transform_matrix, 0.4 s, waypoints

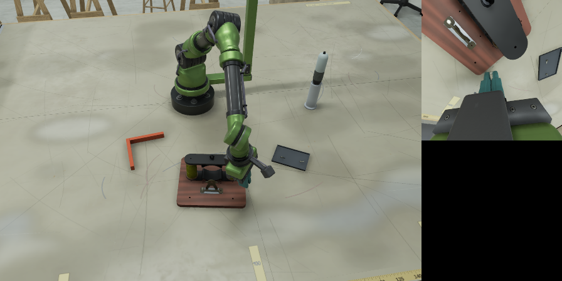R 476 97 837, -9 17 -98, -76 62 18, 6. Camera 1078 -95 1652, -69 11 -72, 15 99 0
matrix: -0.641 -0.762 -0.086 0.476 -0.763 0.623 0.171 0.097 -0.077 0.176 -0.981 0.837; gripper: 0.006

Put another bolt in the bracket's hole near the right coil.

matrix: -0.816 -0.578 0.008 0.464 -0.578 0.816 0.014 0.043 -0.014 0.007 -1.000 0.828; gripper: 0.000
